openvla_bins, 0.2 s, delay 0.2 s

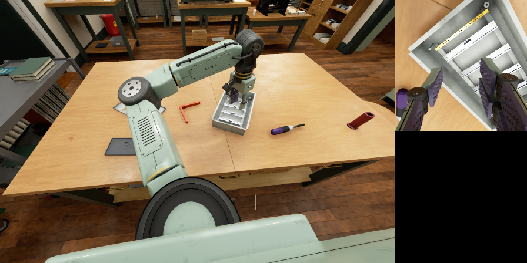R 184 -131 606, 13 52 84, -51 -69 51, 44. Base. Head -8 54. Camera 1332, 0 -59 -81

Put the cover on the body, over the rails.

92 123 130 127 121 122 94 128 128 128 128 128
